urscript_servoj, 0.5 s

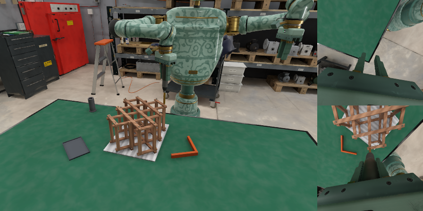R joints 93 46 -89 109 -124 108 -98, 437 -196 329, -1 2 -100, -80 -59 0, 34. L joints 109 58 -90 96 145 -127 -8, 465 336 446, 0 0 -100, -100 5 0, 26. Torso joints 420. Base. Camera 1309 -237 628, -88 1 -47, 0 100 2
servoj([1.6201, 0.7958, -1.5614, 1.8982, -2.1676, 1.8931, -1.7128]) # right
rq_move(176) # right
servoj([1.9061, 1.0067, -1.5762, 1.6708, 2.5277, -2.2207, -0.1438]) # left
rq_move(194) # left
set_torso([0.420])
set_base([0.000, 0.000, 0.0000])

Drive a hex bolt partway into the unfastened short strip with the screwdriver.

servoj([1.6108, 0.7922, -1.5657, 1.8917, -2.1707, 1.8854, -1.7119]) # right
rq_move(198) # right
servoj([1.9058, 1.0056, -1.5761, 1.6697, 2.5272, -2.2206, -0.1438]) # left
set_base([0.000, 0.000, -0.0001])
